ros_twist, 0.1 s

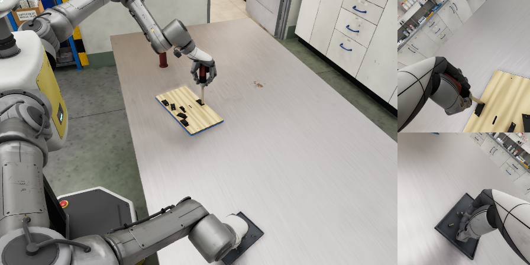R 524 -487 5, -2 3 -100, 84 54 0, 0, tips 19 44 122, 20 56 122, 7 47 76, -11 43 68. L 660 142 131, -3 0 -100, -97 26 3, 19, tips 15 -30 133, 26 -64 135, 7 -67 134, -11 -46 60. Base. Camera 327 -848 794, 22 70 -67, 95 -30 0

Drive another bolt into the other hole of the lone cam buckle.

right_twist: {linear: {x: 0.000, y: 0.000, z: 0.000}, angular: {x: 0.00, y: 0.00, z: 0.00}}
right_gripper: {position: 0.000}
right_thumb: {thumb_x: 0.000, thumb_y: 0.000, thumb_z: 0.000}
right_index: {index_x: 0.000, index_y: 0.000, index_z: 0.000}
right_middle: {middle_x: 0.006, middle_y: 0.001, middle_z: -0.016}
right_ring: {ring_x: 0.000, ring_y: 0.000, ring_z: 0.000}
left_twist: {linear: {x: -0.026, y: 0.003, z: -0.001}, angular: {x: 0.00, y: 0.00, z: 0.00}}
left_gripper: {position: 0.004}
left_thumb: {thumb_x: 0.000, thumb_y: 0.000, thumb_z: 0.000}
left_index: {index_x: 0.000, index_y: 0.000, index_z: 0.000}
left_middle: {middle_x: 0.000, middle_y: 0.000, middle_z: 0.000}
left_ring: {ring_x: 0.000, ring_y: 0.000, ring_z: 0.000}
cmd_vel: {linear: {x: 0.000, y: 0.000}, angular: {z: 0.00}}
